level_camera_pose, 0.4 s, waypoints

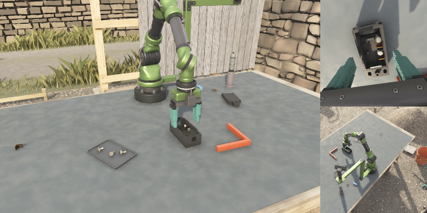R 87 422 773, 1 100 1, 92 -1 39, 80. Camera 493, 0 43 90, 100 1 0
R522605443501600501592499539080

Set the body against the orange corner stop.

R522613444501600500592500540080
